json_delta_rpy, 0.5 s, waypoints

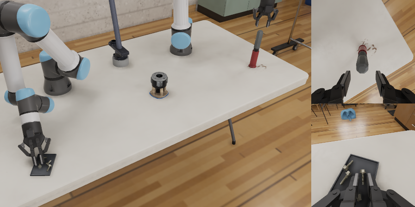R 553 -663 28, 74 -15 -66, -21 -98 -1, 16. L 454 686 282, 1 0 -100, 61 80 0, 50. Camera 1531 -727 985, -66 43 -61, 54 84 1

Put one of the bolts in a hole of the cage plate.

{"right": {"position": {"x": 4.5, "y": -1.6, "z": 22.9}, "rotation": {"roll": 0.9, "pitch": 4.4, "yaw": 0.0}, "grip": 0.20}}
